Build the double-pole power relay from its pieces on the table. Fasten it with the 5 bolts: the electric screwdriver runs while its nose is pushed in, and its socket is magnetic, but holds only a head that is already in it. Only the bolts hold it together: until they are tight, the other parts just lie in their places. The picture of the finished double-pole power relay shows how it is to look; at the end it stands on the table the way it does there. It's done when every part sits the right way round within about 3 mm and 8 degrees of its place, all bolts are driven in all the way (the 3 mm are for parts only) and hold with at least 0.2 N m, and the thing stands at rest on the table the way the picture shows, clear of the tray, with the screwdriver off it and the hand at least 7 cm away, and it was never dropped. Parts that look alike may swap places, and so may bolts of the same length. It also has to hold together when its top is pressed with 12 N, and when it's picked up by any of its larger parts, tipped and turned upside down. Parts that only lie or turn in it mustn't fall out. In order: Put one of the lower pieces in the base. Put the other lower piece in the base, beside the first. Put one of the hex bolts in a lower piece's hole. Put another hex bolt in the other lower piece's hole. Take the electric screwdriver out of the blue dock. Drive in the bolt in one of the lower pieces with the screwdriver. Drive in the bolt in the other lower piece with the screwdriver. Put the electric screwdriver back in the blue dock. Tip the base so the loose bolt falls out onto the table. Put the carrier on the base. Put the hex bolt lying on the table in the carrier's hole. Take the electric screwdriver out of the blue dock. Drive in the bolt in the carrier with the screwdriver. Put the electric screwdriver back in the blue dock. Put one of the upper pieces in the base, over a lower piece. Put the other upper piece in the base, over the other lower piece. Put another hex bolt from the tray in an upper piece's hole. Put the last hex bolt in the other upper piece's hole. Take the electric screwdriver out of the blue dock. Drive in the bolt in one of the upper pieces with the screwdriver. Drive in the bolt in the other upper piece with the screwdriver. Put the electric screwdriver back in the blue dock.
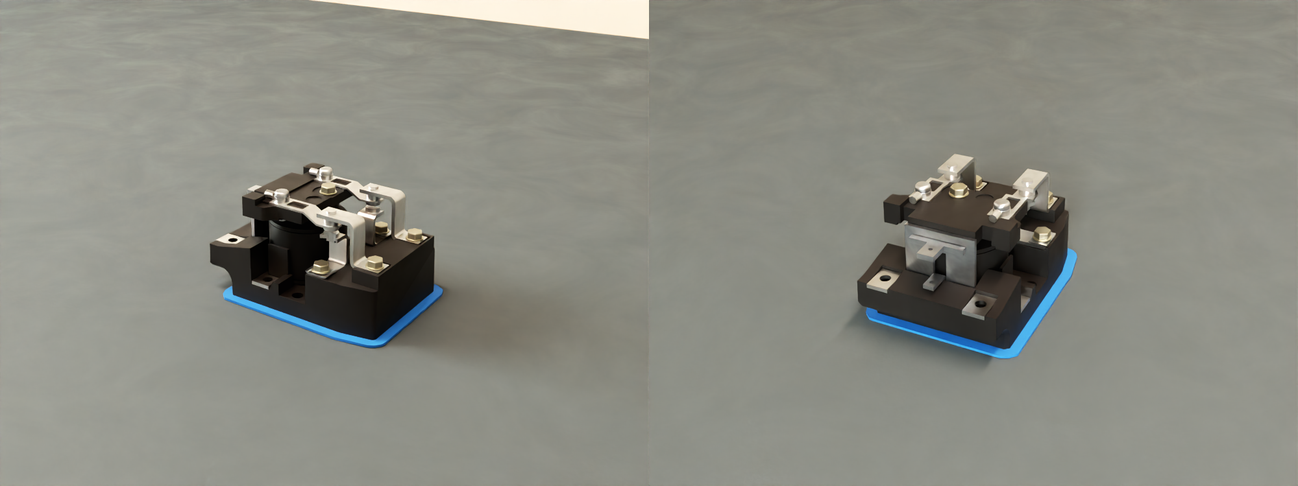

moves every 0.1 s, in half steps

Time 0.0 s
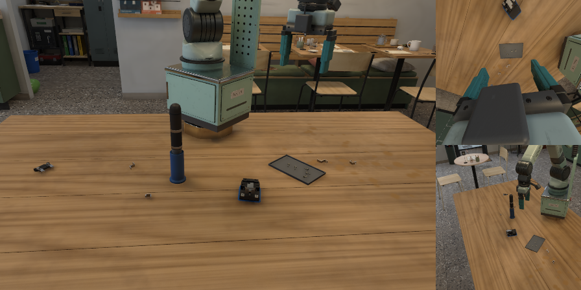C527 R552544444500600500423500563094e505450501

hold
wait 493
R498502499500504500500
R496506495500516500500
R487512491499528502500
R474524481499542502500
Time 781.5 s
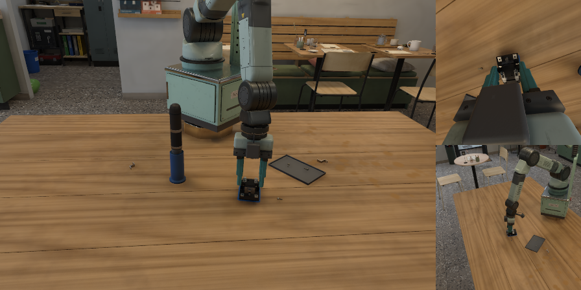C527 R523616423499599486401500513046e514485466

R500502500
R500504500
hold
R500502500
R500502500
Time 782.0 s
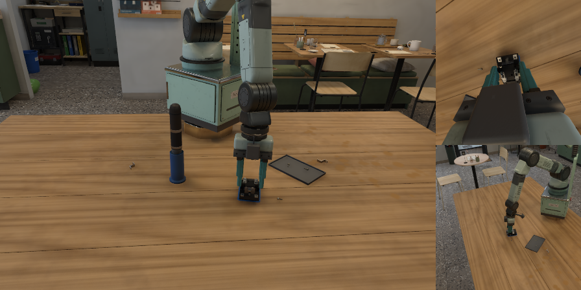C527 R523617423499599486401500513046e514485465

R500504500
hold
R498502499
R500500500
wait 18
R500500500500500500514
R498500499500500500508
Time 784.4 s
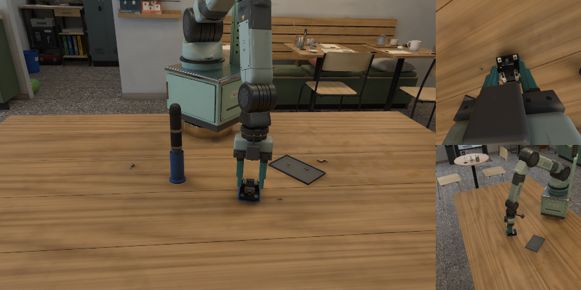C527 R523617423499599486401500513046e515485465

hold
hold
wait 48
R499498502
R501494503
R502488501
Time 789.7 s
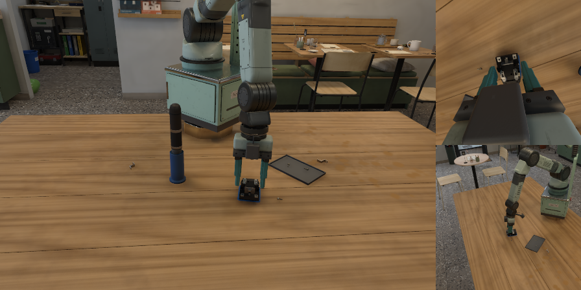C527 R523616423499599486401500513054e514485465

R502484501
R504474502502506501500
R506464501502516501500
R514462499503532499500
R520470497504548497470
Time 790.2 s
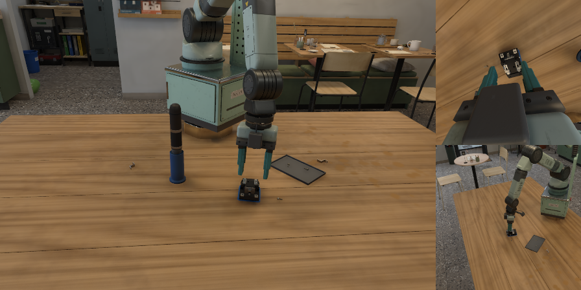C527 R525608423497599488405500530054e516480469

R524478497505558498500
R526490498505564498500
R527498497506566497500
R524506497505566496500
R527512497503568495500
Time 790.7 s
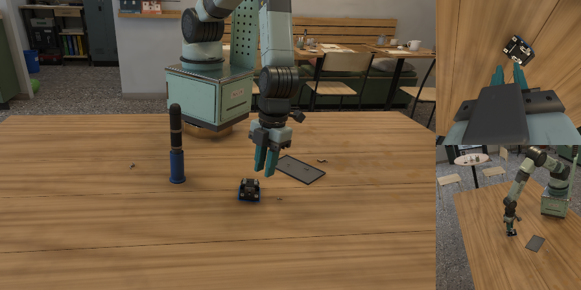C527 R532607422495600496438500579024e525482472

R529520498503568495500
R527528497503566495500
R527536497503564495500
R524540497501560494500
R519544499500554496500
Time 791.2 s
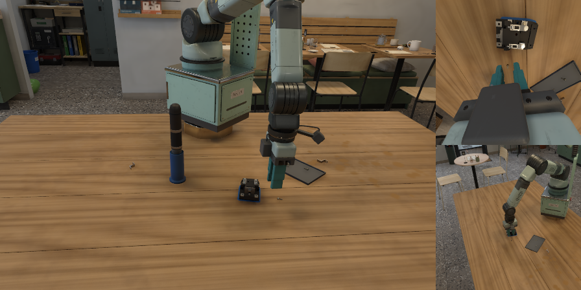C527 R538615422498600501489499599024e533491471

R514542499499538497500
R508538498499520497500
R502528496499508497500
hold
R502502501
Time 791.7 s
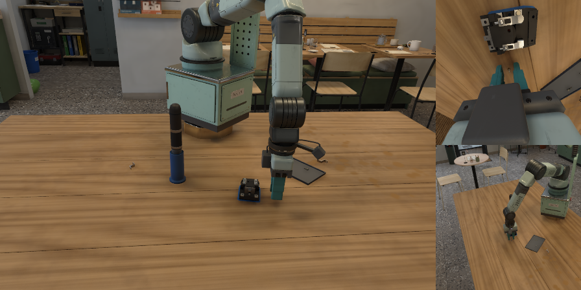C527 R540623421500600501508499600024e535498469

R500500500
R500502500
hold
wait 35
R500502500500500500491
R500504500
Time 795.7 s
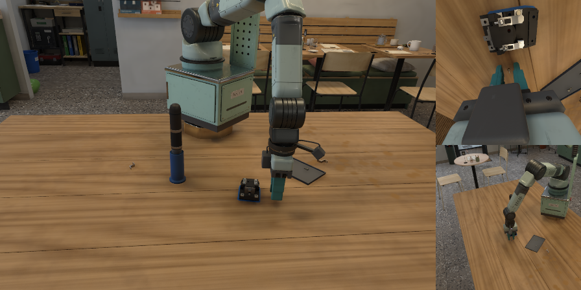C527 R540624421501600500508499600019e535498468

R498506499
R498508499
R500510500500498500500
R502508501
R500508500
